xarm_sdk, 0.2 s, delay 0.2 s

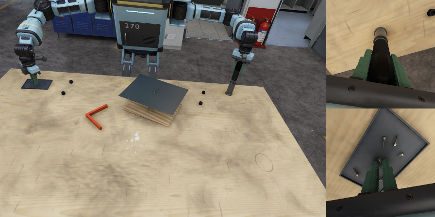R 447 -597 20, 0 0 -100, 62 78 0, 9. L 401 612 180, 0 0 -100, -52 -85 0, 33. Base. Camera 1556 76 837, -75 7 -65, 2 100 10
right.set_servo_cartesian([447.0, -596.9, 20.1, 180.0, -0.3, 141.5])
right.set_gripper_position(70)
left.set_servo_cartesian([400.6, 611.7, 179.9, -180.0, 0.3, -31.3])
left.set_gripper_position(257)
base.move(0.0, 0.0, 0.0)

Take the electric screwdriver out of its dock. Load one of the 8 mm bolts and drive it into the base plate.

right.set_servo_cartesian([447.2, -596.5, 13.7, 180.0, -0.2, 141.5])
right.set_gripper_position(74)
left.set_servo_cartesian([400.4, 611.4, 179.8, -180.1, 0.3, -31.3])
left.set_gripper_position(0)
base.move(0.0, 0.1, 0.0)
